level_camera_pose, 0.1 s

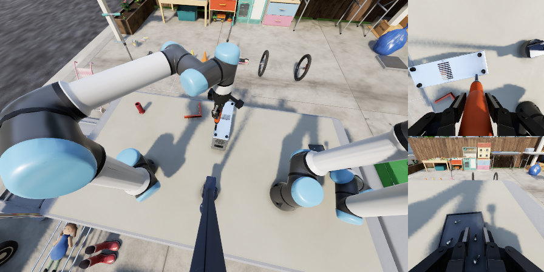R 780 809 307, 14 47 87, 99 0 -16, 22. L 70 517 415, 0 100 0, -43 0 -90, 42. Camera 846, 0 87 49, 100 0 0
R695702327514547587599500484022 L517629354500600500457500410042

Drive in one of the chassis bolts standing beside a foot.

L517629354500600500457500410033
